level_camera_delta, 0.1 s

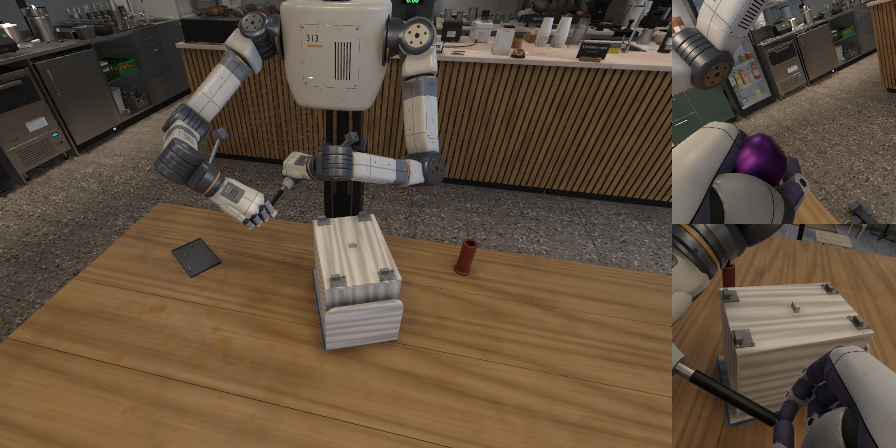R -174 480 637, 21 90 39, 88 0 -47, 0, tips 18 41 106, 19 53 108, 6 45 63, -10 43 56, -22 42 51. L -101 479 812, -12 87 48, 83 36 -44, 0, tips 36 -65 102, 19 -35 72, 6 -34 71, -9 -32 64, -22 -31 61. Base. Camera 712, 0 62 79, 100 0 0

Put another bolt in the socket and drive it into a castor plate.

R500500500t500496500i500504500m500500500r500500500l501500500 L500499500499499500500t498495496i501492482m502489487r499490491l499489488 B500500500
